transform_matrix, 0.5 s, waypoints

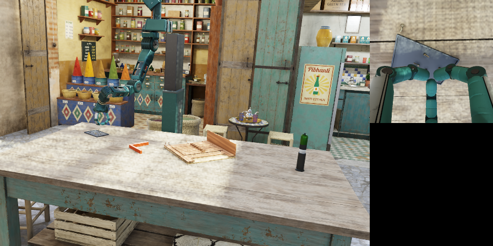R 285 389 60, 0 10 -100, -84 54 5, 9, tips 0 -13 137, 11 7 136, -10 6 136. Base. Camera -733 2298 605, 21 -95 -23, -97 -23 5
matrix: -0.537 -0.843 0.004 0.285 -0.839 0.535 0.097 0.389 -0.084 0.049 -0.995 0.060; gripper: 0.009; thumb: 0.000 -0.013 0.137; index: 0.011 0.007 0.136; middle: -0.010 0.006 0.136
base: 0.000 0.000 0.000

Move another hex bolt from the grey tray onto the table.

matrix: -0.337 -0.941 -0.017 0.264 -0.939 0.335 0.071 0.414 -0.062 0.040 -0.997 0.047; thumb: 0.000 -0.012 0.137; index: 0.012 0.007 0.137; middle: -0.011 0.006 0.136
